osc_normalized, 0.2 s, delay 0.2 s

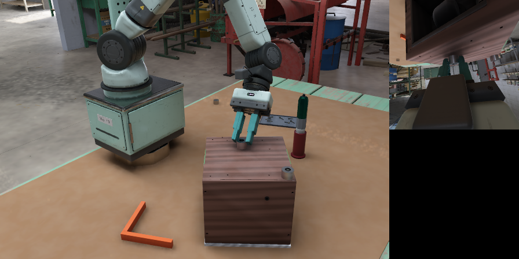R 445 -35 212, 19 -68 -71, 96 26 1, 25. Camera 890 -694 634, -61 66 -45, 75 66 -4

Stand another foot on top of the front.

[-0.005, 0.002, -0.031, 0.000, 0.000, 0.000, 1.00]
